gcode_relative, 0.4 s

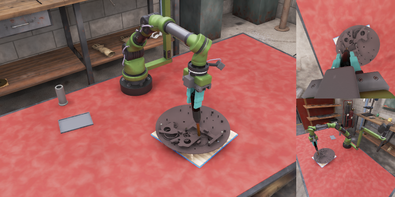R 532 -29 243, 0 -8 -100, -100 -6 1, 28. Camera 1238 -579 917, -72 37 -59, 50 87 -6

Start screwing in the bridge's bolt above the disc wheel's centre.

G91 G1 X0.3 Y-0.1 Z-2.4 A0.0 B0.0 C0.0 S0.0
